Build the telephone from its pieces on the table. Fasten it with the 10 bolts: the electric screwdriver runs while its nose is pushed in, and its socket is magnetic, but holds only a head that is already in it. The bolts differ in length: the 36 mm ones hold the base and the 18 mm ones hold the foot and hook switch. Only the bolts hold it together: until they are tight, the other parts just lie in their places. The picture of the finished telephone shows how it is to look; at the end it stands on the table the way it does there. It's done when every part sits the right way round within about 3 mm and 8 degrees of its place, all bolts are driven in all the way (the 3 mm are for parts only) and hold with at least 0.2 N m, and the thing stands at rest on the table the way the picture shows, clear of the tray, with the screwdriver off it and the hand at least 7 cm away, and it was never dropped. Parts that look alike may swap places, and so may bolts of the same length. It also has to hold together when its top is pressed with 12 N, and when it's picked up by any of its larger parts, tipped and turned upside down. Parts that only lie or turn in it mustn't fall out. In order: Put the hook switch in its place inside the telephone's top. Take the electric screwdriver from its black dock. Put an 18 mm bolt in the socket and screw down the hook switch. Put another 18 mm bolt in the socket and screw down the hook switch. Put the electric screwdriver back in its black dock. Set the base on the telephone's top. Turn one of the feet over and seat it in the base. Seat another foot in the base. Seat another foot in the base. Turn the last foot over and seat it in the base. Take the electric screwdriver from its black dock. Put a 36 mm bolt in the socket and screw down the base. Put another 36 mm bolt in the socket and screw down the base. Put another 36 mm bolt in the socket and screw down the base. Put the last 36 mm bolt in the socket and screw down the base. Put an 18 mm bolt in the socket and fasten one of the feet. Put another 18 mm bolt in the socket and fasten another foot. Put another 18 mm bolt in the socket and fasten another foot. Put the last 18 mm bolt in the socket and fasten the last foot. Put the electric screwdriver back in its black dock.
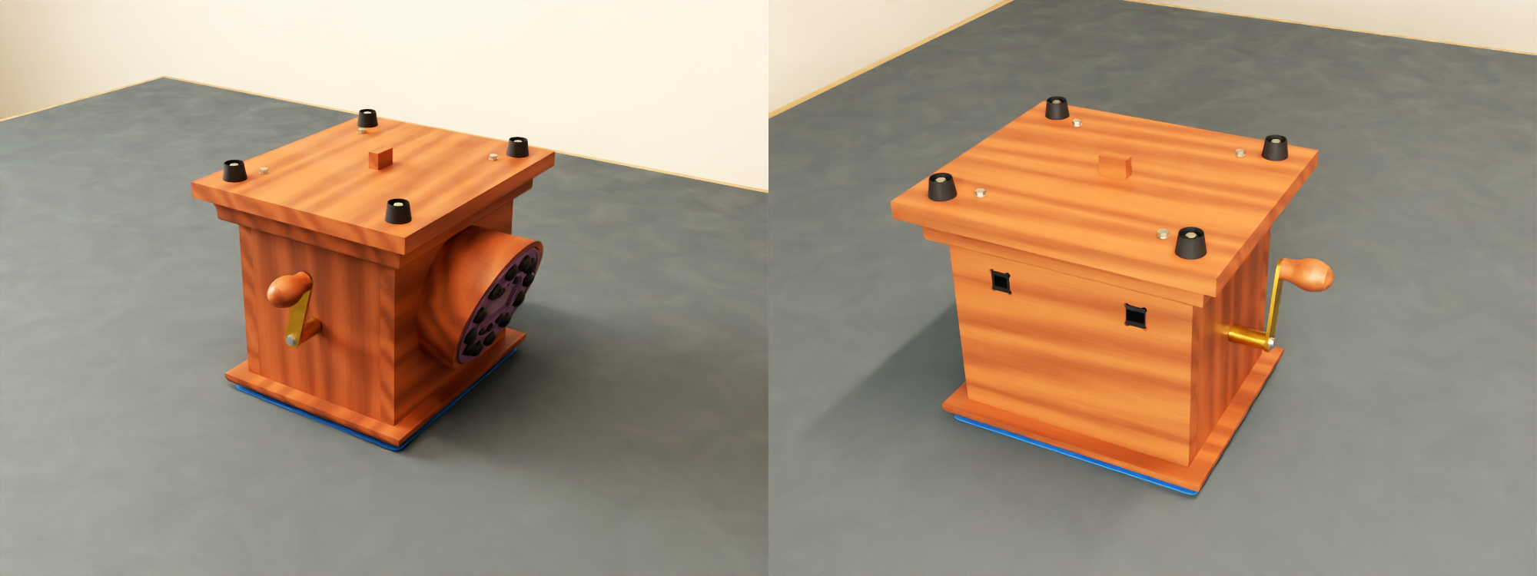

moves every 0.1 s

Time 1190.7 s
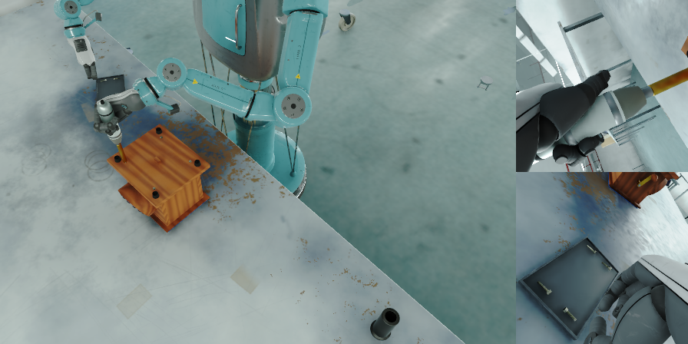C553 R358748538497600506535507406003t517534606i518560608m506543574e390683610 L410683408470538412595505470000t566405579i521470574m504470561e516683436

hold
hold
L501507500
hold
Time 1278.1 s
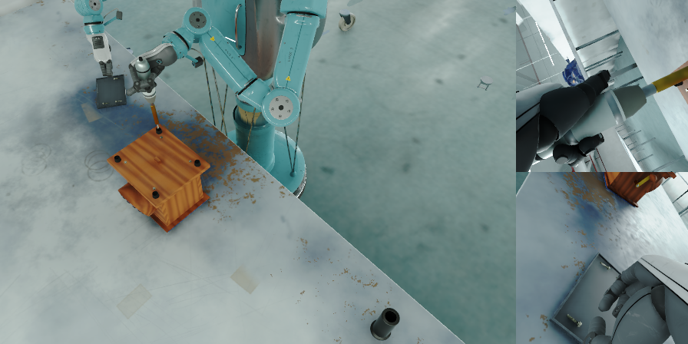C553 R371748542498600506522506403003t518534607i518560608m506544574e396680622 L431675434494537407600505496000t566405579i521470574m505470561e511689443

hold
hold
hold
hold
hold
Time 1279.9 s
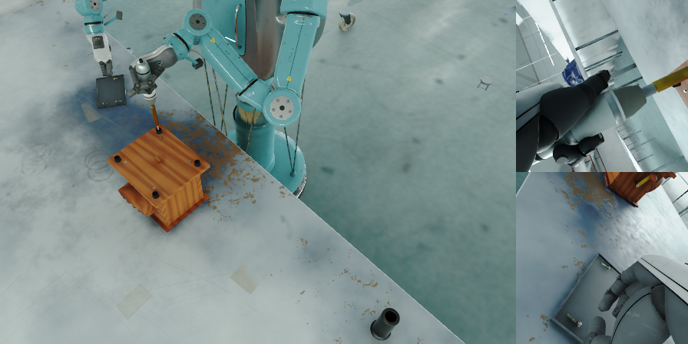C553 R371748542498600506522506403003t518534607i518560608m506544574e396680622 L431676433494537407600505496000t566405579i521470574m505471561e512690443

L500502500
L500502501
hold
L500501501
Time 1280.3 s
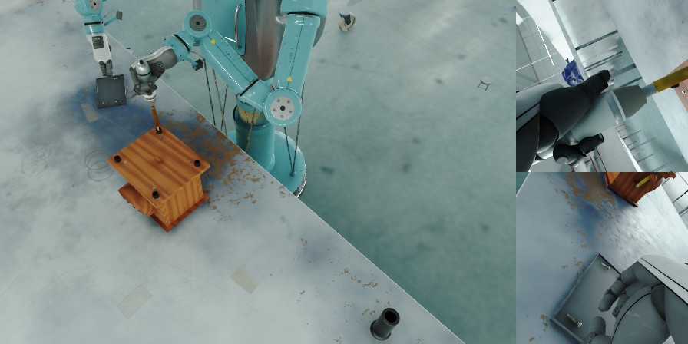C553 R371748542498600506522506403003t518534607i518560608m506544574e396680622 L431677433494537407600505496000t566405579i521470574m505470561e513690443

L500502500
L500503500
L500503500
L500503501
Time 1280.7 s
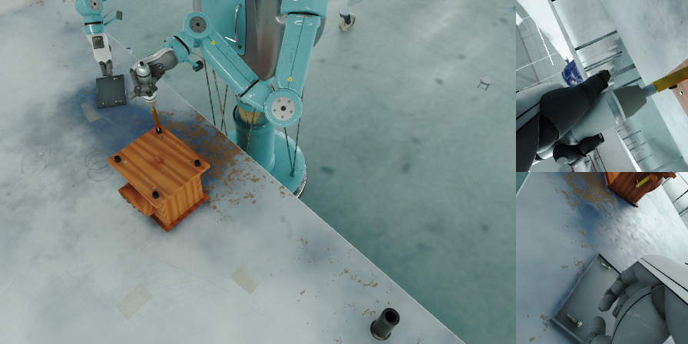C553 R371748542498600506522506403003t518534607i518560608m506544574e396680622 L431678433494537407600505496000t566405579i521470574m505471561e513690444

L500502501
L500502500
L501501500
L501501500
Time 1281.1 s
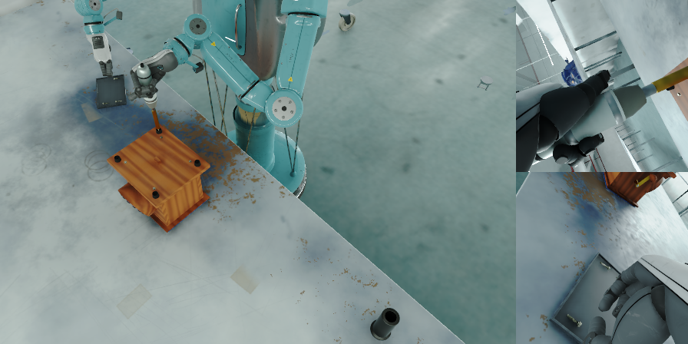C553 R371748542498600506522506403003t518534607i518560608m506544574e396680622 L431679434494537407600505496000t566405579i521470574m505471561e514691444

L500501501
L500502500
hold
L500499500
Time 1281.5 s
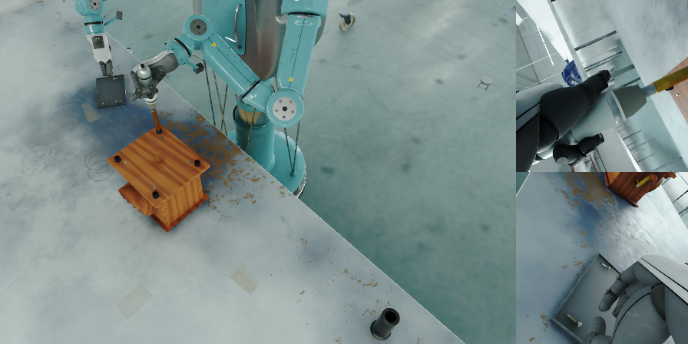C553 R371748542498600506522506403003t518534607i518560608m506544574e396680622 L431680434494537407600505496000t566405579i521470574m505470561e514691444

hold
hold
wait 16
L500501501
hold
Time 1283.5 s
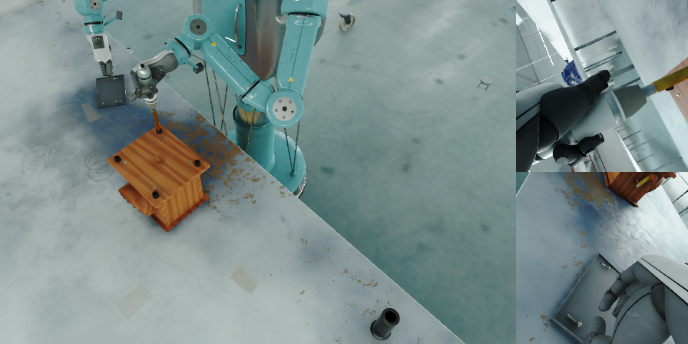C553 R371748542498600506522506403003t518534607i518560608m506544574e396680622 L431680434494537407600505496000t566405579i521470574m505471561e514691444

L500503500
L500505500
L500506500
L500507500
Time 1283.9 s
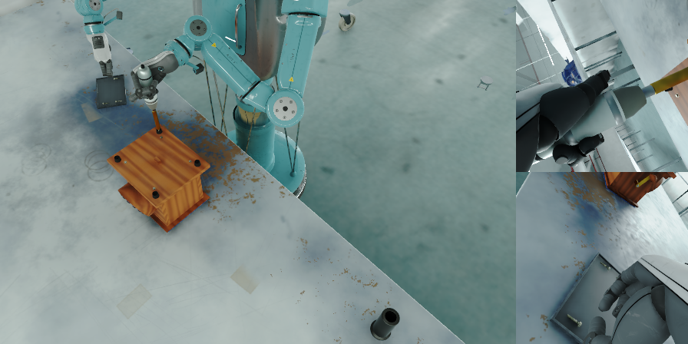C553 R371748542498600506522506403003t518534607i518560608m506544574e396680622 L431681434494537407600505496000t566405579i521470574m505471561e514691444

L500507500
L500506500500499499500
L500506500
hold
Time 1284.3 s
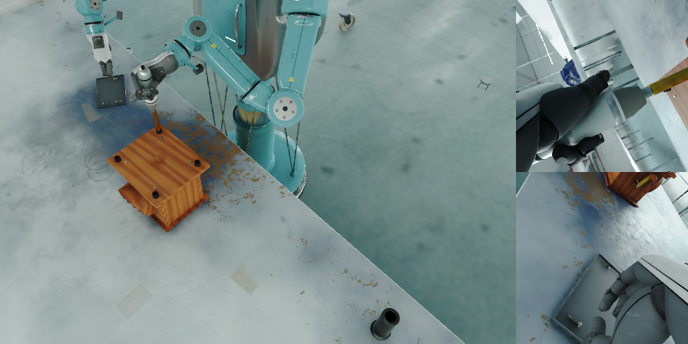C553 R371748542498600506522506403003t518534607i518560608m506544574e396680622 L431681434495537407600505496000t566405579i521470574m504471561e514692445

hold
hold
L500506501
hold
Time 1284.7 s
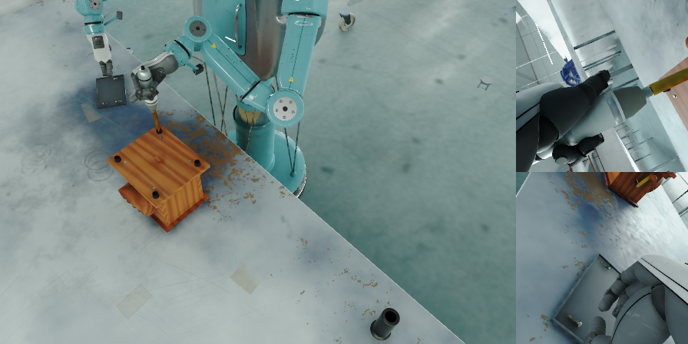C553 R371748542498600506522506403003t518534607i518560608m506544574e396680622 L431681434495538407600505497000t566405579i521470574m504471560e514692445

hold
L500506500
hold
hold
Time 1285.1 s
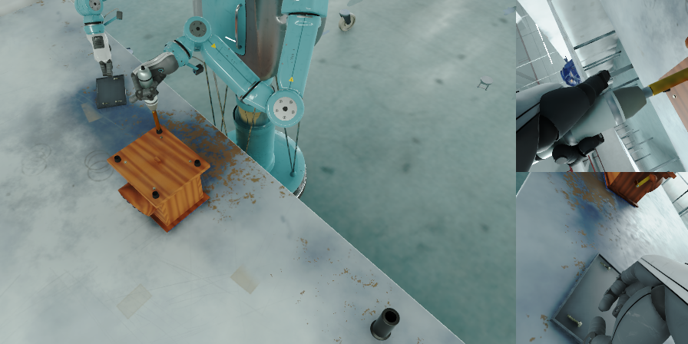C553 R371748542498600506522506403003t518534607i518560608m506544574e396680622 L431681434495538407600505497000t566405579i521470574m504471560e514692445

hold
hold
hold
L500506500
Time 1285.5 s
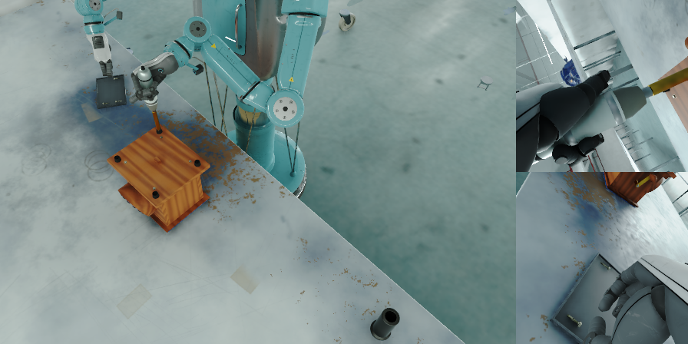C553 R371748542498600506522506403003t518534607i518560608m506544574e396680622 L431682434495538407600505497000t566405579i521470574m504471560e514692445

hold
hold
hold
hold
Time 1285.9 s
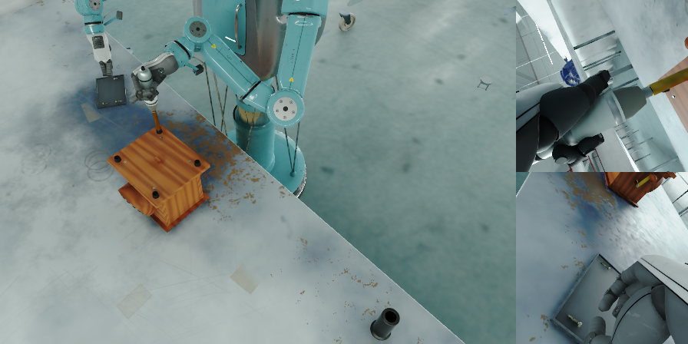C553 R371748542498600506522506403003t518534607i518560608m506544574e396680622 L431682433495538407600505497000t566405579i521470574m504471560e515692445

L500506501
hold
hold
L500506500
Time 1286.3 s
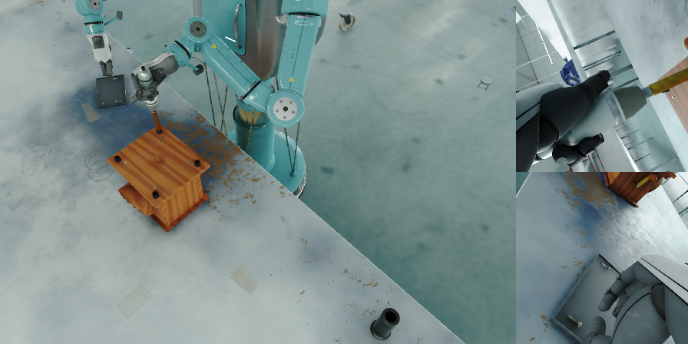C553 R371748542498600506522506403003t518534607i518560608m506544574e396680622 L431682434495538407600505497000t566405579i521470574m504471560e515692445

hold
hold
hold
hold
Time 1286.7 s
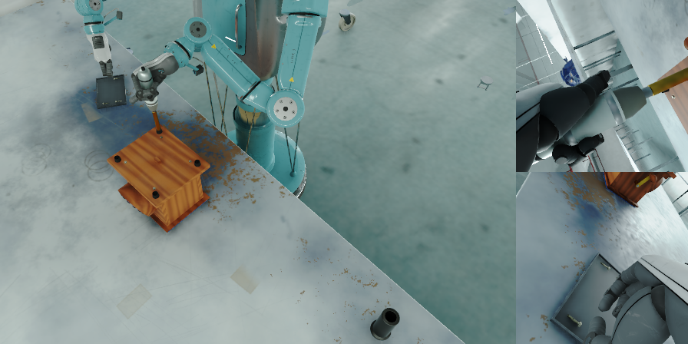C553 R371748542498600506522506403003t518534607i518560608m506544574e396680622 L431682434495538407600505497000t566405579i521470574m504471560e515692445

hold
L500506501
hold
hold
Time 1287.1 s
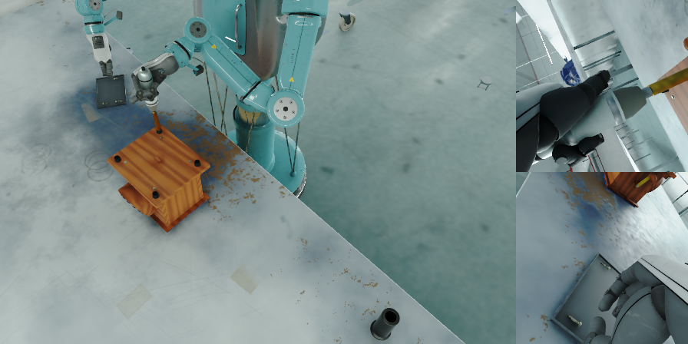C553 R371748542498600506522506403003t518534607i518560608m506544574e396680622 L431682434495538407600505497000t566405579i521470574m504471560e515692445

L500506500
hold
L500506500
hold
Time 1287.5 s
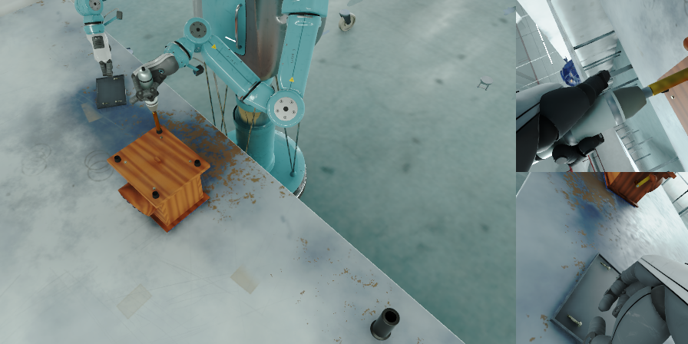C553 R371748542498600506522506403003t518534607i518560608m506544574e396680622 L431682434495538407600505497000t566405579i521470574m504471560e515692445

L500506500
hold
hold
L500506500
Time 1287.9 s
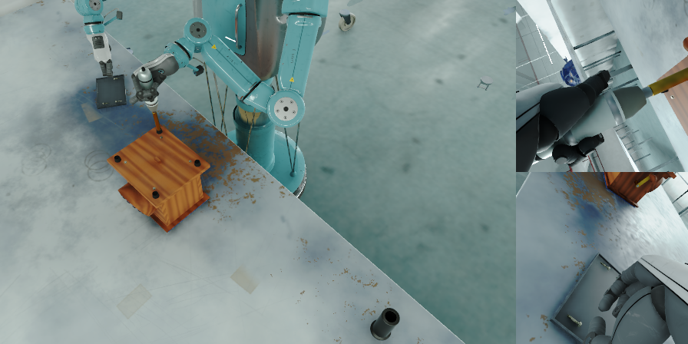C553 R371748542498600506522506403003t518534607i518560608m506544574e396680622 L431682434495538408600505497000t566405579i521470574m504471560e515692445

hold
hold
L500506500
hold
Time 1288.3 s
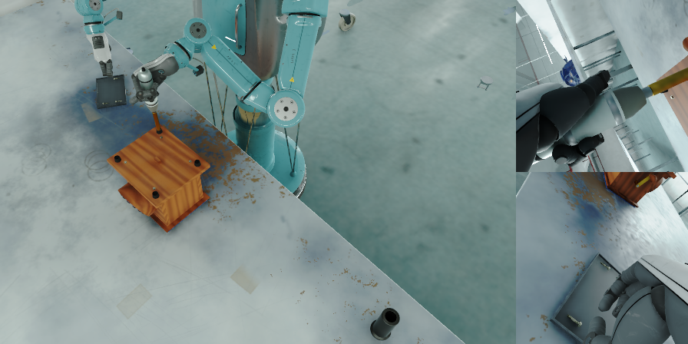C553 R371748542498600506522506403003t518534607i518560608m506544574e396680622 L431683434495538408600505497000t566405579i521470574m504471560e515692445

hold
L500506500
hold
hold
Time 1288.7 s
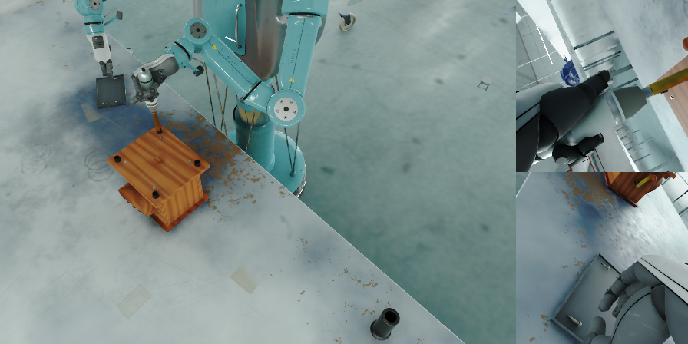C553 R371748542498600506522506403003t518534607i518560608m506544574e396680622 L431683434495538408600505497000t566405579i521470574m504471560e515692445

hold
hold
hold
hold
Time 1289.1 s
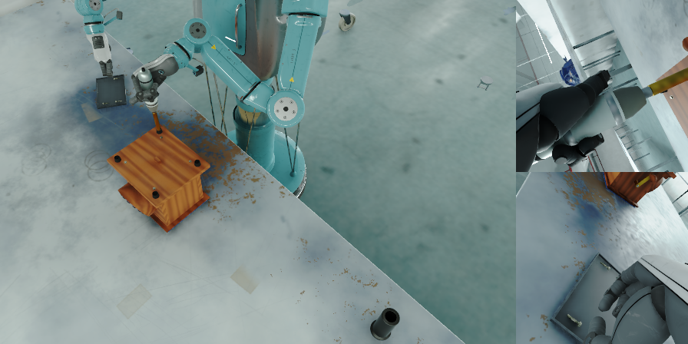C553 R371748542498600506522506403003t518534607i518560608m506544574e396680622 L431683433495538408600505497000t566404579i521470574m504471560e515692445

hold
hold
hold
hold
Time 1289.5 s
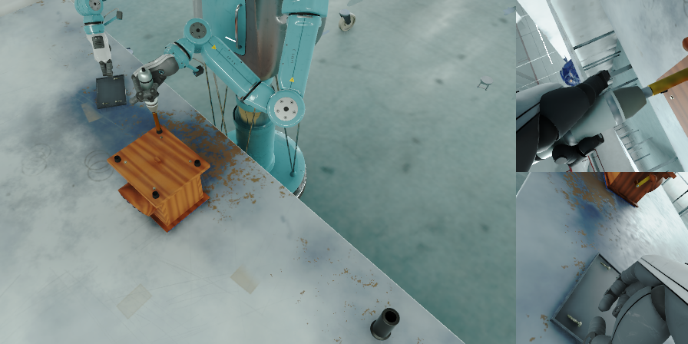C553 R371748542498600506522506403003t518534607i518560608m506544574e396680622 L431683433495538408600505497000t566404579i521470574m504471560e515692445

hold
hold
hold
hold
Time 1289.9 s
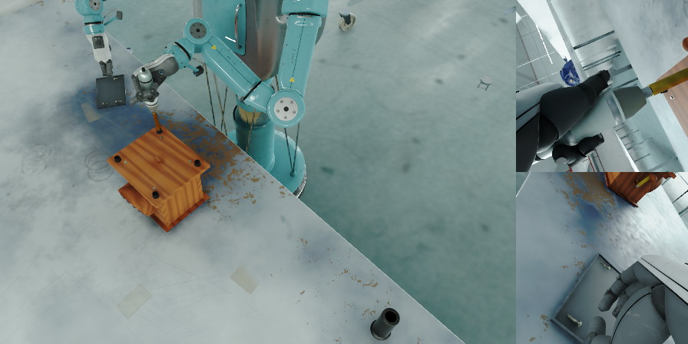C553 R371748542498600506522506403003t518534607i518560608m506544574e396680622 L431683433495538408600505497000t566404579i521470574m504471560e515692445

hold
hold
hold
hold
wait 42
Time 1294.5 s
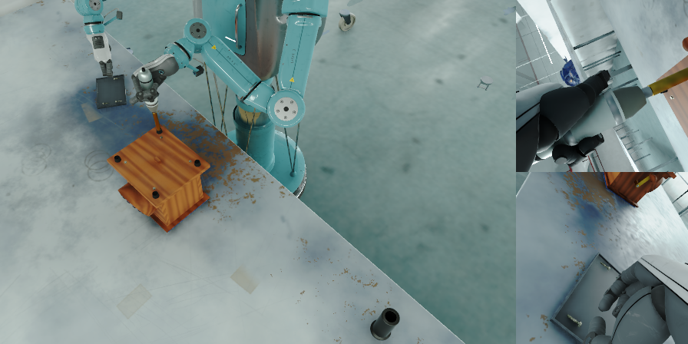C553 R371748542498600506522506403003t518534607i518560608m506544574e396680622 L431683433495538408600505497000t566404579i521470574m504471560e515692445

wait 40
R501503500
R503506500 L500504501
R505511500 L500502501
R507515501 L500500501
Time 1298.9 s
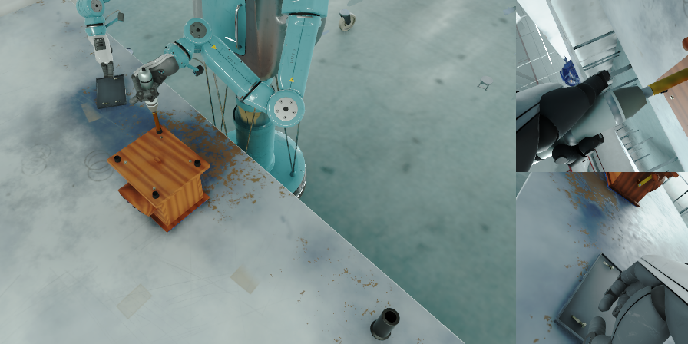C553 R372750542498600506522506403003t518534607i518560608m506544574e397681622 L431683434495538408600505497000t566404579i521470574m504471560e515692445

R507516501 L500498501
R505515500 L500496501
R503512500501500500500 L499494502500501500500
R502508499 L497489503
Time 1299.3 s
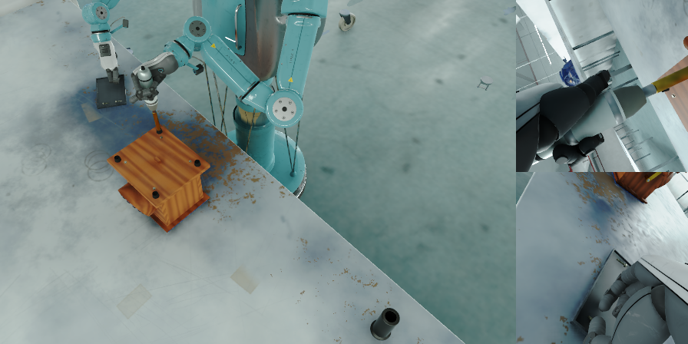C553 R374757542498600506522507403003t518534607i518560608m506544574e398684621 L431681434495537407600504496000t566405579i521470574m505471561e514692445

R500505499 L495485507500502501500
R500503498 L492486511500502500500
R500502498 L488487515501503500500
R501502497499500500500 L484487518501503500500
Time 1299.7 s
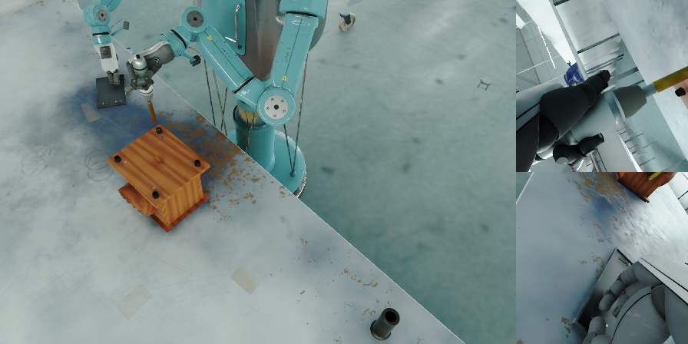C553 R375758541498600507522507403003t518534607i519559607m506544574e399685620 L428675438492537407600505493000t566405579i521470574m505471561e508691445

R501502496498500499500 L482488521500504500500
R501502495496500499500i499502501 L481489522500505499500
R501502495495500499500i499503501 L480490523500505499500
R501502495495501499500 L480489523500505500500
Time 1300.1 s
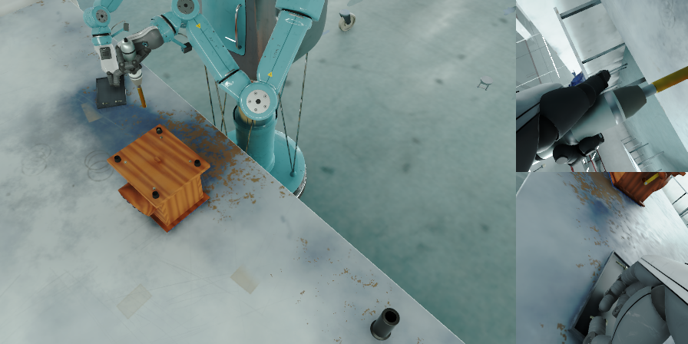C553 R375758539499600502523502403002t518534607i518559607m506544574e399686620 L420671447486536408599504487000t566405579i521470574m505471561e497689449

R501502495496500499500 L480489524501505500500
R502501495496500499500i499503501 L480489523501505500500e477492509
R502501494 L480490523500505500500
R502500495i500501501 L480490523500505500500
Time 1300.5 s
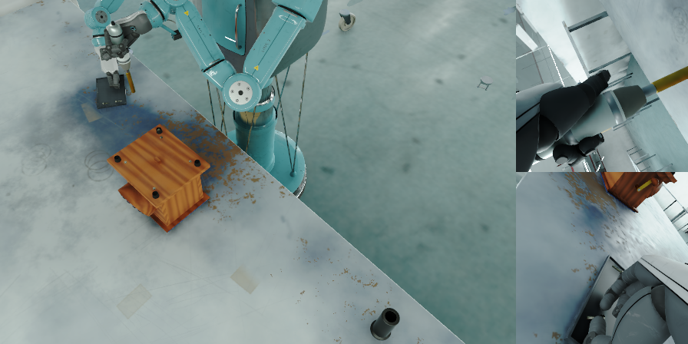C553 R375758537501600496522496403004t518534606i518562608m506544575e400687619 L411666456480536409598504480000t566405579i521470574m505471561e487686454

R501498497 L480490523501506500500
R500495499500501500500t499500500i500499500 L481490523501505500500
R498490501500504500500 L483492521500505500500
R497487502500508500500 L485495518500504500500
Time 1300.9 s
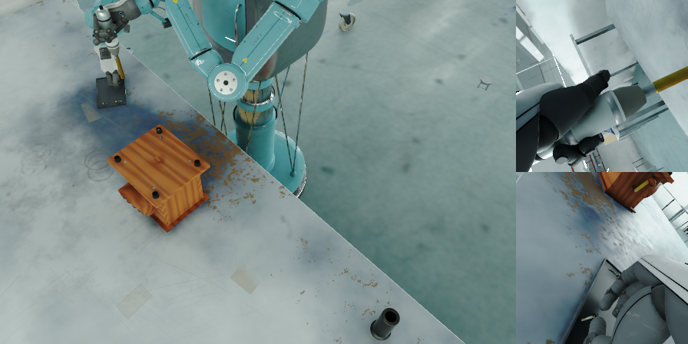C553 R375756536501600496520496402004t517534606i518561608m506544574e400686620 L402663465474536410596504473000t566405579i521470574m505471561e479683459

R495485502500511500500i500499500 L489498514500503500500e491494504
R493484502500514500500 L492500510501502500500e494492499
R493486502500512500500t501500500 L495501505501502500500
R495490501499509500500 L498503502e499495495
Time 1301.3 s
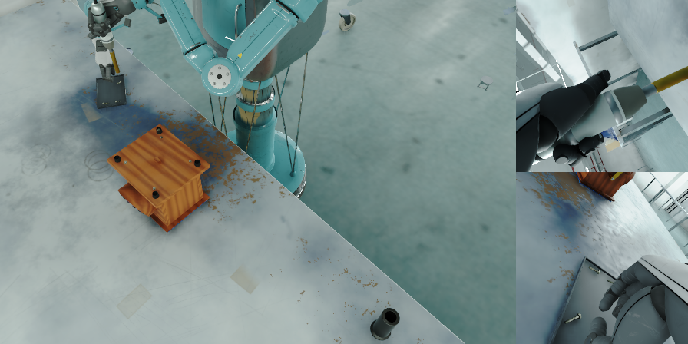C553 R373750537500600496503496400004t517534606i518561608m506544574e400683624 L398663470471536411595504470000t566405579i521470574m505471561e476681460

hold
hold
hold
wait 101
R501500500500499500500
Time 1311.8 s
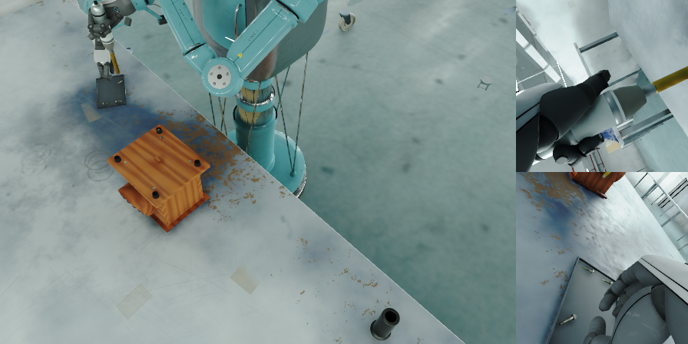C553 R372749537500600495499496400004t518534606i518561608m506544574e400683625 L398663470470536412595504470000t566405579i521470574m505471561e476680459

R502502500501496500500
R503505500501492500500
R505508500500487500500
R507510501500485500500
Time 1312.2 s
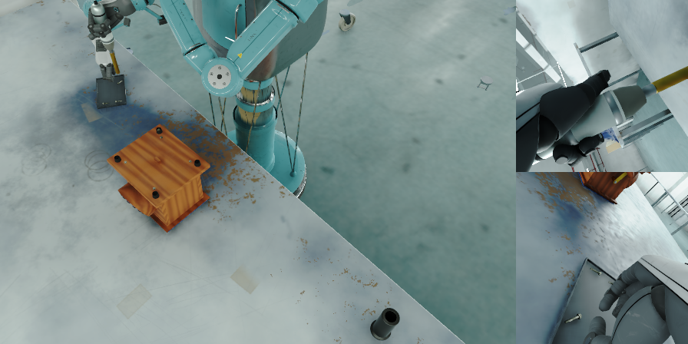C553 R374751537500600496510496401004t518534606i518561608m506544574e399683623 L398663470470536412595504470000t566405579i521470574m505471561e476680458

R508511501500483501500
R508512501500485501500
R505511501500488500500
R503511501500492500500
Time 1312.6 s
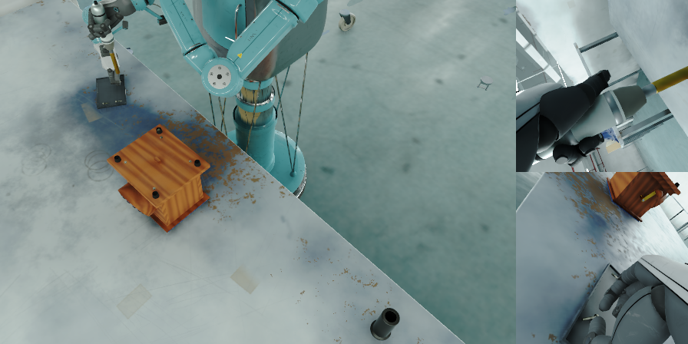C553 R376756538500600497531497405004t518534606i518561608m506544574e399685620 L398663470470536412595504470000t566405579i521470574m505471561e476680458

R502509500i500499500
R502508501t500501499i500498499
R500505501t500503498i501496498m500500498
R500504501t500506497i501494497m500500497
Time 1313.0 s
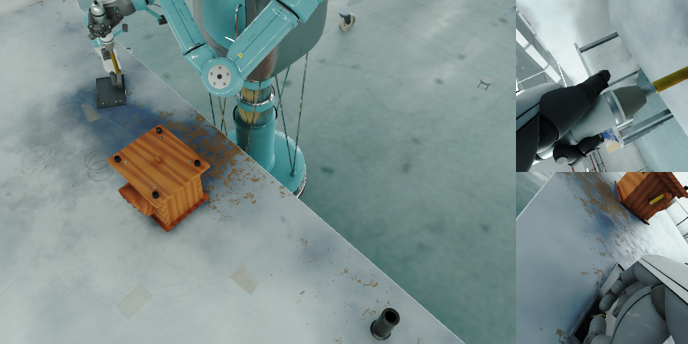C553 R377758538500600496534497406002t518535605i518559607m506544574e399686618 L398663470470536412595504470000t566405579i521470574m505471561e476680458

Rm500500497
R501503500t500499501i500502501m500500502
R500500500t500495503i499505503m500500502
Rt500496503
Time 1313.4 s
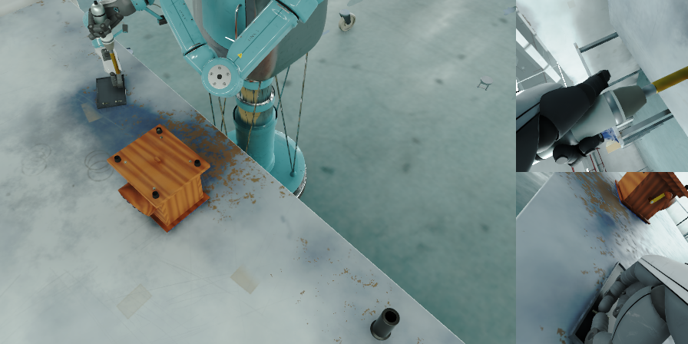C553 R377759538500600496534497406000t518537605i519557606m506544573e399687618 L398663470470536412595504470000t566405579i521470574m505471561e476680458

Rt500496502i499505503m500500501
Rt500497502
Ri499503502
Ri499503502
hold
hold
Ri499502502
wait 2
Rt499503501i500497501
Rt500504500i501495500
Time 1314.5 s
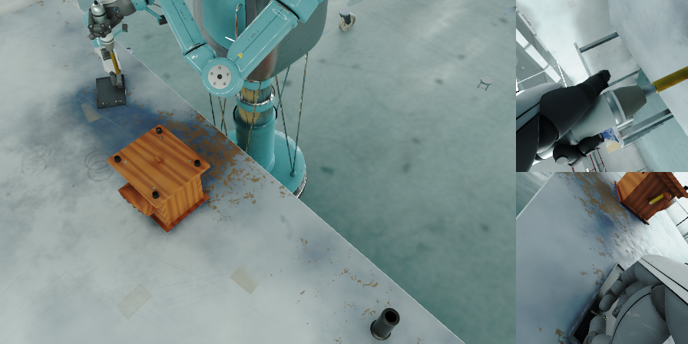C553 R377758538500600496534496406002t518534606i518560608m506544574e399687618 L398663470470536412595504470000t566405579i521470574m505471561e476680458

R500503501i501495500
R500504501t500503500i500495500
R501504501i500495500
R501505502500500499500
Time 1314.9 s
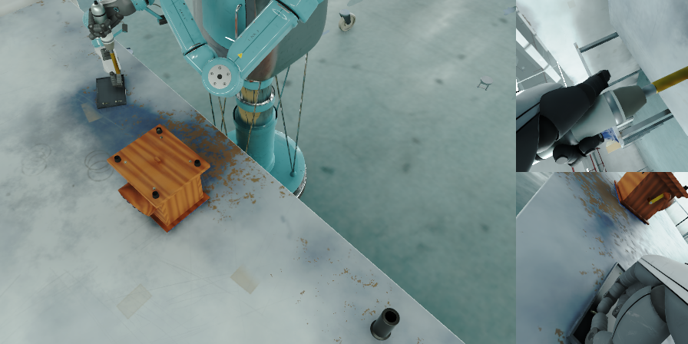C553 R377758538500600496534496406000t518539606i519553608m506544574e399687618 L398663470470536412595504470000t566405579i521470574m505471561e476680458

Rt500498500i500500501
Rt500501499i500498499m500500499
Rm500500497
Rt501503499
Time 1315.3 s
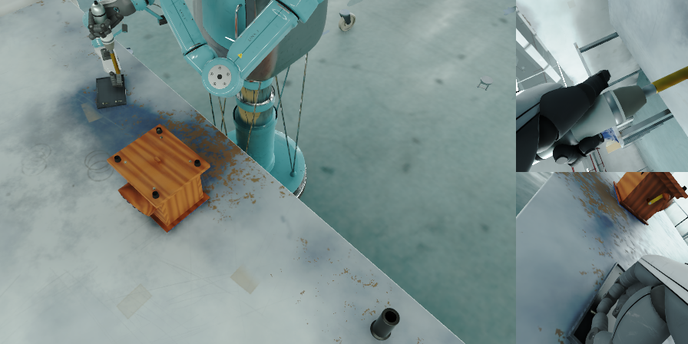C553 R377758538501600496534496406000t517539606i519552607m506544573e399687618 L398663470470536412595504470000t566405579i521470574m505471561e476680458

Rm500500497
Rm500500497
hold
Rm500500498
hold
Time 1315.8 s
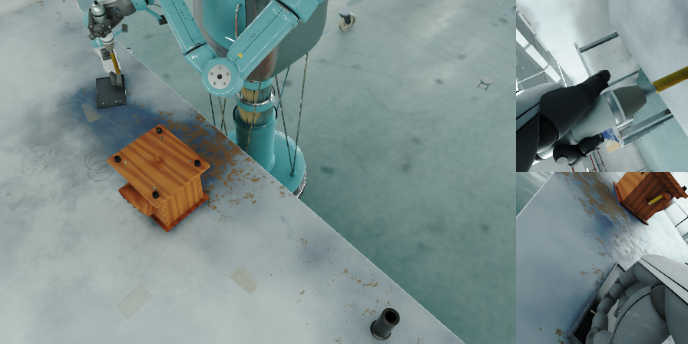C553 R377758538501600496534496406000t518539605i519552607m506544568e399687618 L398663470470536412595504470000t566405579i521470574m505471561e476680458

hold
R501504502
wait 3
R501503502
R501502502
R501501502i500497499
R501499502
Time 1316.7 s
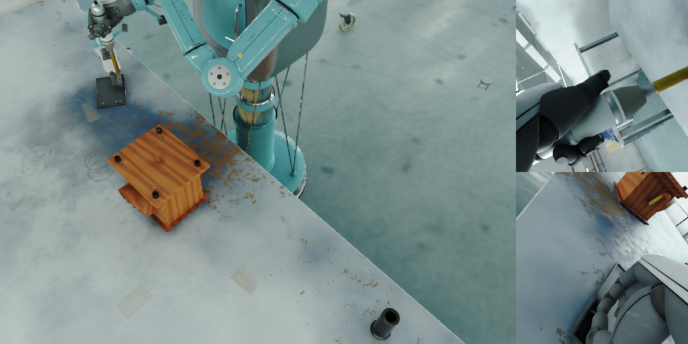C553 R377758538501600496534496406000t518540606i519552607m506544568e399687618 L398663470470536412595504470000t566405579i521470574m505471561e476680458

R501498501
R500497500t500502499
R500497500t500503499
Rt500504498i501496498m500500499
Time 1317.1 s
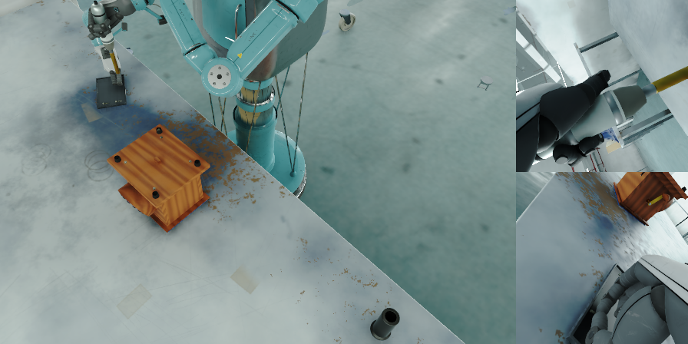C553 R377757538501600496534496406000t518539606i519552607m506544568e399686619 L398663470470536412595504470000t566405579i521470574m505471561e476680458

Ri501495498m500500498
Rt500505498i501495497m500500497
Rt500506497i501494496
Ri501493496m500501498
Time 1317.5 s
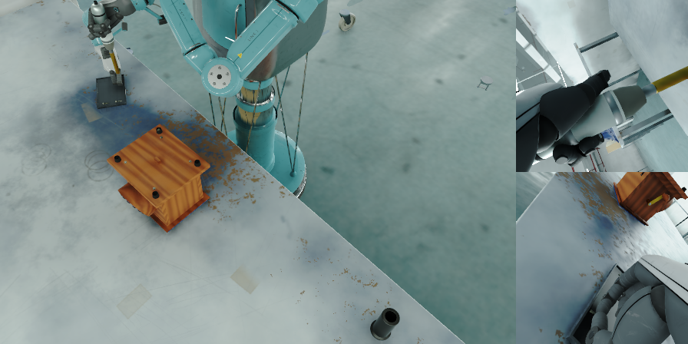C553 R377757538501600496534496406000t518539606i519552608m507544566e399686619 L398663470470536412595504470000t566405579i521470574m505471561e476680458

Rt501507497m500501498
Rm500501498
hold
Rm500500499
R500497500t500505497i501494496
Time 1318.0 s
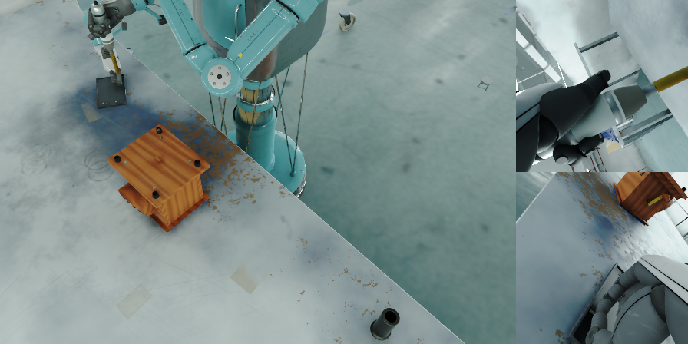C553 R377757538501600496534496406000t518540606i519552608m507545563e399686619 L398663470470536412595504470000t566405579i521470574m505471561e476680458

R500489500t500504498i501495497
R500485500t500503498i501496497
R500490500
Rt500502499i501497498m500500501
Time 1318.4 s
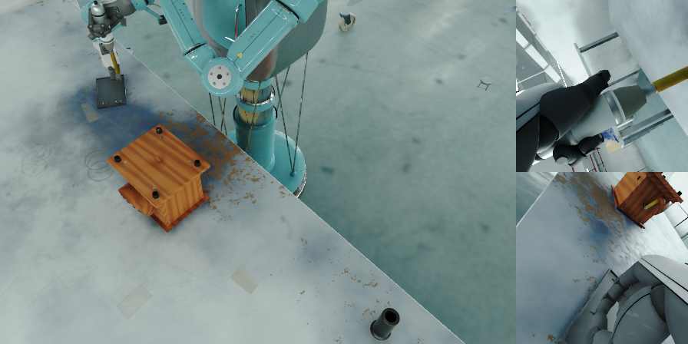C553 R377753538501600496534496406000t518539606i519552608m507545563e398684620 L398663470470536412595504470000t566405579i521470574m505471561e476680458

hold
Rm500499502
Rm500499502
Rt500502499m500499502
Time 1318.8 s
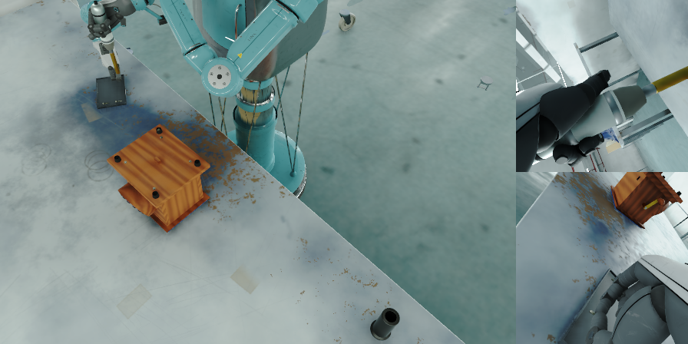C553 R377753538501600496534496406000t518539606i520552608m507544565e398684620 L398663470470536412595504470000t566405579i521470574m505471561e476680458

Ri500498498m500500502
hold
hold
Rm500500501
